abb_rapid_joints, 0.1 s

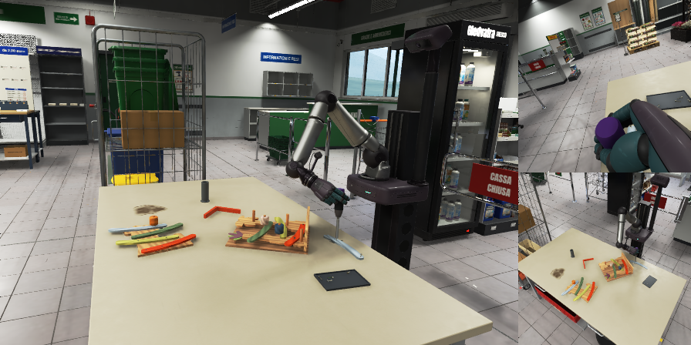R joints 17 47 27 103 41 73 -75, 359 191 169, -78 27 -57, 28 96 7, 0, tips 17 42 122, 23 55 124, 6 57 124, -10 43 55, -22 42 51. Torso joints 644. Base. Camera 1208 1304 573, -39 -90 -22, -92 39 3
MoveAbsJ [17.5,46.6,26.9,102.6,40.8,72.6,-75.2], vmax, fine, tool0;
g_MoveTo 0.0;
Set_thumb [16.7,42.1,122.4];
Set_index [23.2,54.8,124.4];
Set_middle [6.0,56.6,123.9];
Set_ring [-10.0,43.2,55.3];
Set_little [-21.7,41.8,50.8];
Set_torso [644.4];
Set_base [0.0,0.0,0.0];

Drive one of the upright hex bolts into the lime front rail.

MoveAbsJ [17.5,46.6,26.9,102.6,40.7,73.0,-74.8], vmax, fine, tool0;
Set_thumb [14.6,48.7,120.2];
Set_index [22.4,51.4,123.4];
Set_middle [6.0,53.7,122.8];
Set_ring [-10.5,42.3,56.1];
Set_little [-21.3,41.8,50.9];
